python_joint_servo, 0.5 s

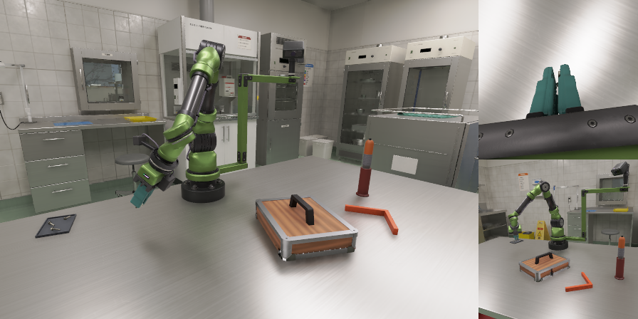R joints 9 22 -34 119 -46 64 -78, 174 -293 113, -47 -34 -82, -60 80 2, 8. Camera 826 -476 386, -76 60 -25, 62 79 1
arm.servo_j([0.153, 0.376, -0.594, 2.083, -0.796, 1.111, -1.354])
arm.gripper.move(0.008)

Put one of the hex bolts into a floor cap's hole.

arm.servo_j([0.077, 0.328, -0.451, 1.978, -0.602, 1.250, -1.383])
arm.gripper.move(0.006)
